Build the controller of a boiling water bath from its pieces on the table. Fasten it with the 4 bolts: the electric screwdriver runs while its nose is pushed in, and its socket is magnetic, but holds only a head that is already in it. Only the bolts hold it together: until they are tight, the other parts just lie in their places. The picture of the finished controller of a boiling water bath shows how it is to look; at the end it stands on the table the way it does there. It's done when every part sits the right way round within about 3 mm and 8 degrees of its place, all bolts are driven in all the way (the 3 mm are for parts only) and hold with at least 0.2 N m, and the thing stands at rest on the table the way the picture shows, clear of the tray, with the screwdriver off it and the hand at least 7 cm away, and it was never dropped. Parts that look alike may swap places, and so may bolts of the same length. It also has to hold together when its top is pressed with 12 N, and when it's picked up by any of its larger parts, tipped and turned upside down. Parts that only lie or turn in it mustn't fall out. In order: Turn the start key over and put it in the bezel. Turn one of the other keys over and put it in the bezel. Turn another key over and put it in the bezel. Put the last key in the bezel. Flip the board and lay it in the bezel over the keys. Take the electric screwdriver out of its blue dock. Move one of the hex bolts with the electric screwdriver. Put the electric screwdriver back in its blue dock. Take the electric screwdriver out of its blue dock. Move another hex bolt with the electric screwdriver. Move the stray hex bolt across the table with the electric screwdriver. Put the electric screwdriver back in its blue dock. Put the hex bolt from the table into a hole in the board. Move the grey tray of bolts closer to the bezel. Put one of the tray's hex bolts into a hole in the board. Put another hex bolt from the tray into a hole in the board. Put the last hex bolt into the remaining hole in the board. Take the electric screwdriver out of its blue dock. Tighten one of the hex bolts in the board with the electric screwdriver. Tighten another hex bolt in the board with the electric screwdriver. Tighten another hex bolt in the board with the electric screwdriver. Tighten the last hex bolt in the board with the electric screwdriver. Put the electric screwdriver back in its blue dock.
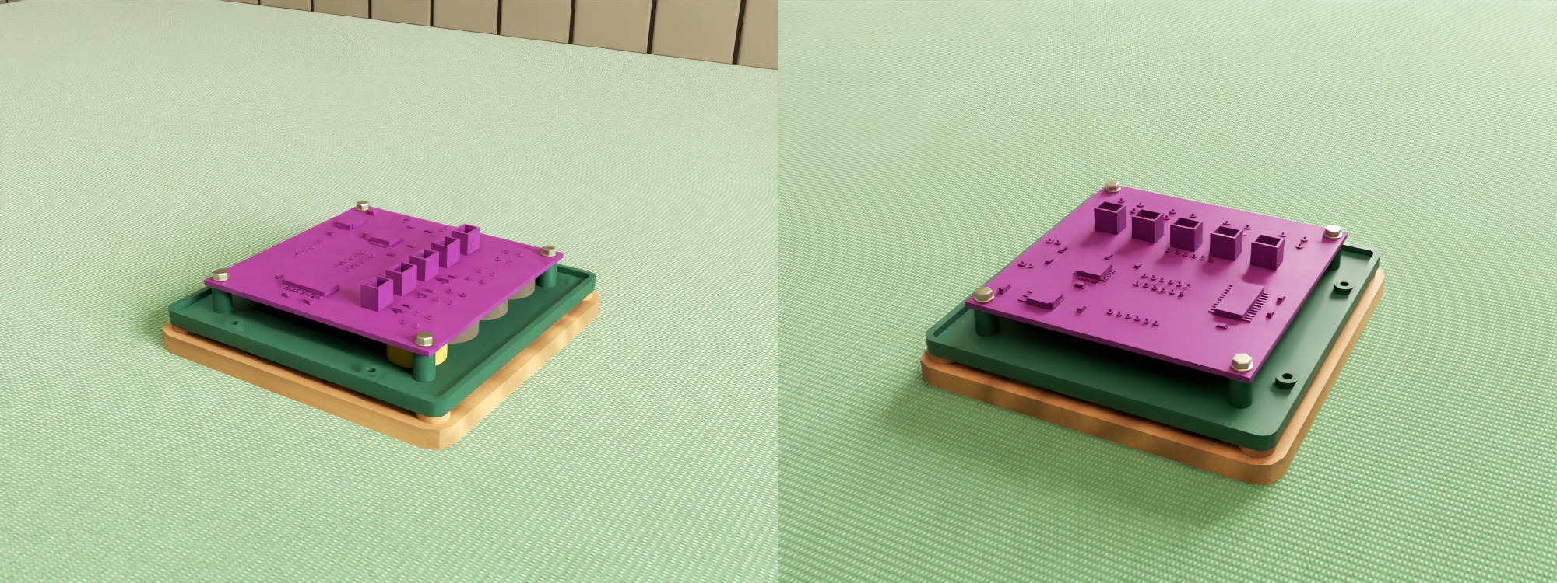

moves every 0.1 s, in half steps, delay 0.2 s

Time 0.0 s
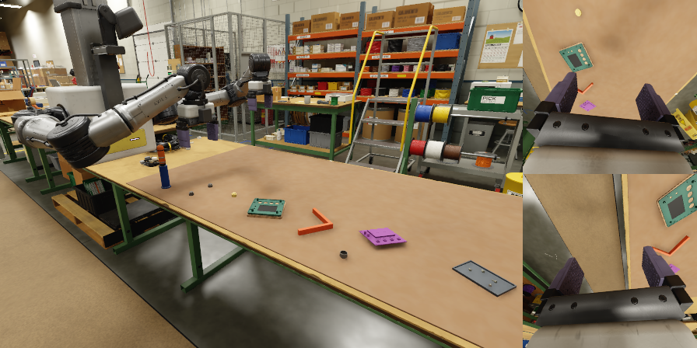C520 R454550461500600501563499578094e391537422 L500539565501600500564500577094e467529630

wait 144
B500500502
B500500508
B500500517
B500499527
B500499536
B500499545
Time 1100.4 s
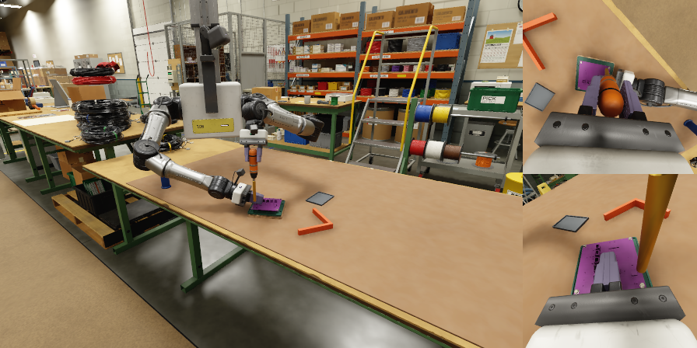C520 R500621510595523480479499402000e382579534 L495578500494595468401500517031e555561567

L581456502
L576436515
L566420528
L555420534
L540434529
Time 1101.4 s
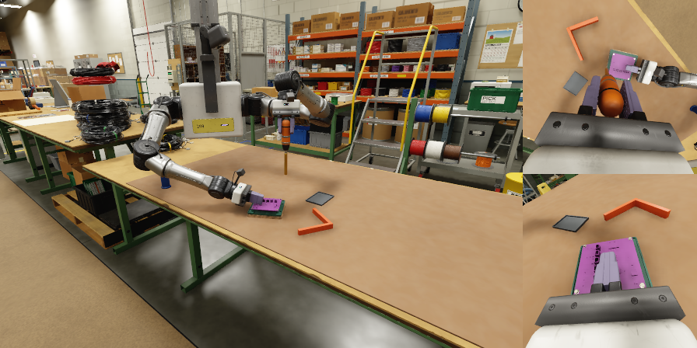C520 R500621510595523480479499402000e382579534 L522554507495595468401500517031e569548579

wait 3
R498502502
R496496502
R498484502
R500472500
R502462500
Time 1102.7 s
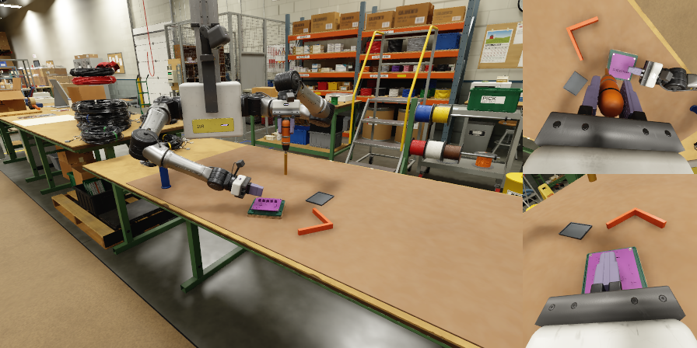C520 R500612511595524480479499402000e383566530 L522554507494595468401500517031e569548579

hold
hold
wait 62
R500498500
R492486501
R480470502
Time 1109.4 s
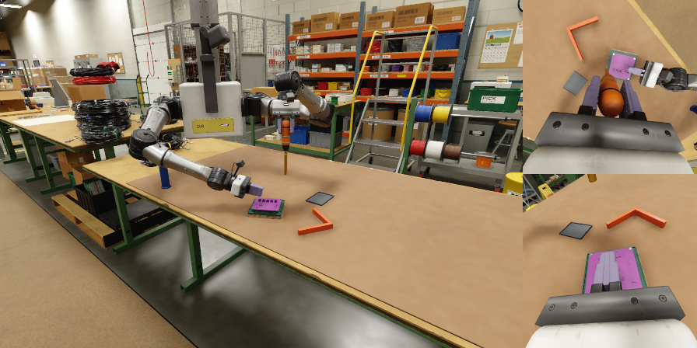C520 R500612511595524480480499402000e383566530 L522554507495595468401500517031e569548579

R462456503
R448448504
R430450505500500502500e437432494
R416454504503500506500
R407458501503500508500
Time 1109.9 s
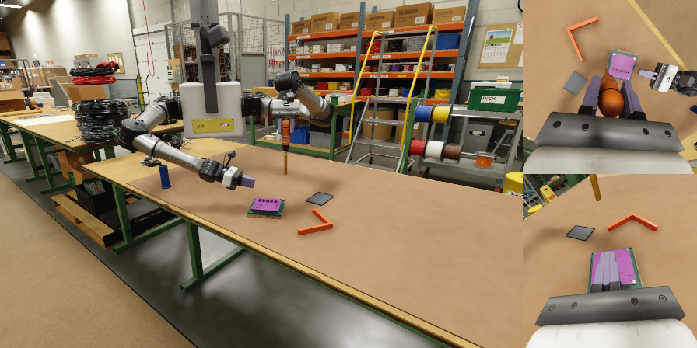C520 R488601512595525480479499402000e372552528 L522554507494595468401500517031e569548579

R405458500501498508500
R403462502501498506500
R403464502501500506500
R403464502501500508500
R403462500503498508500
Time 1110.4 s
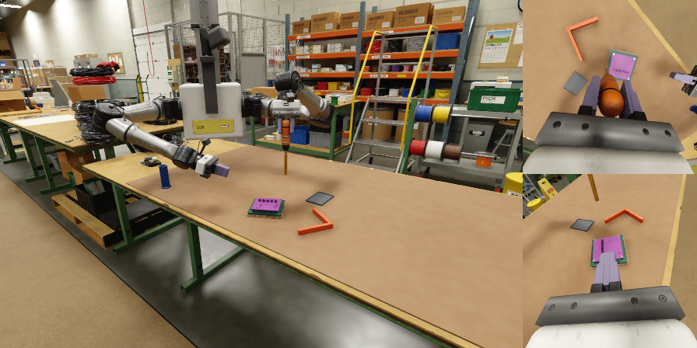C520 R462590512593531480479499402000e347539533 L522554507494595468401500517031e569549579

R403462500503498506500 L500498500
R403464500501500506500
R405464500501500508500
R403462500503500508500
R403462500501500506500
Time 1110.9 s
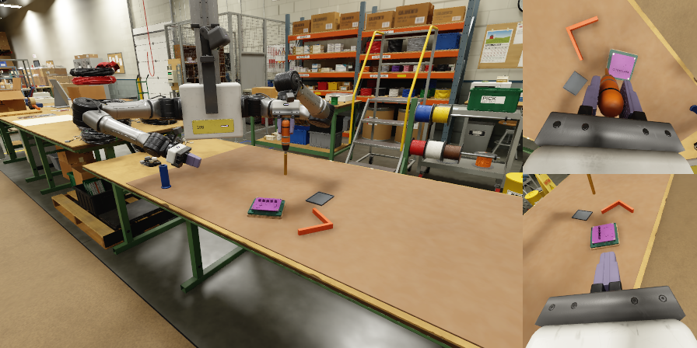C520 R436580512591537481479499402000e321536547 L522554507494595468401500517031e569549579

R403464500501498506500
R403464498503498508500
R405462498503500508500
R405462498501500506500
R403462500501500506500
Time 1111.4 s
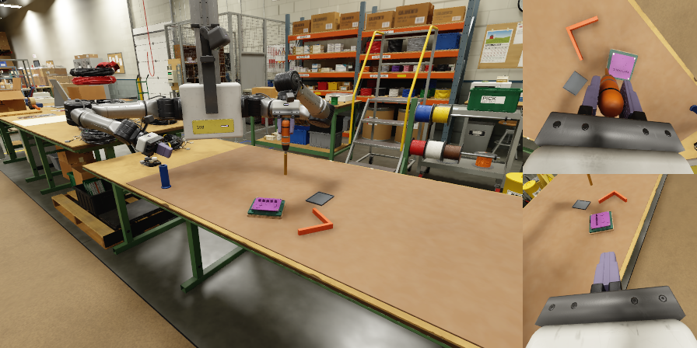C520 R407568513588544482480499402000e302538567 L522554507494595468401500517031e569549579

R403462500501500508500
R407462499501500508500
R421468500
R441476499502500504500e486494532
R468488498
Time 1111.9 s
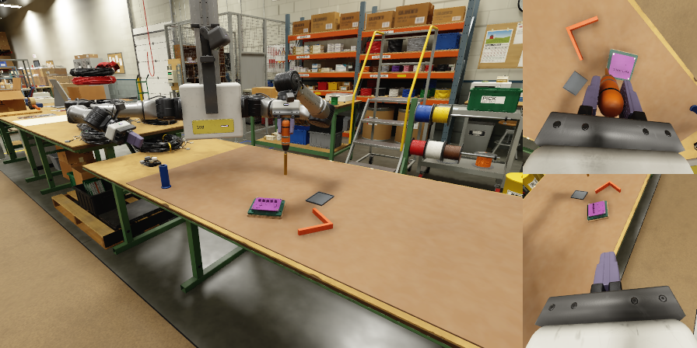C520 R385559513586548482480499402000e293540584 L522554507494595468401500517031e569549579

hold
R500502498
hold
hold
hold
hold
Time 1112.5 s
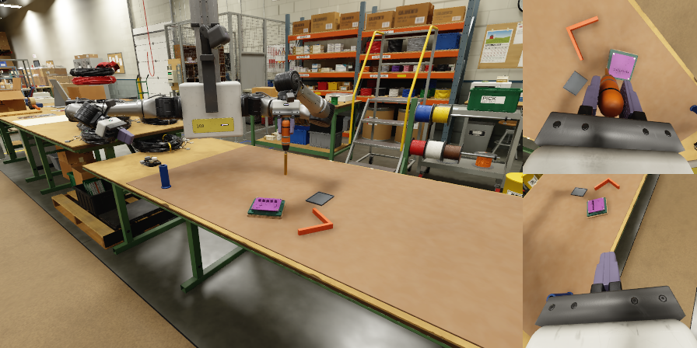C520 R380558513585549482480500402000e292539586 L522554507494595468401500517031e569548579

B500500499
B500500492
B500500478
B500500463
B500500450
B500500439
B500500432
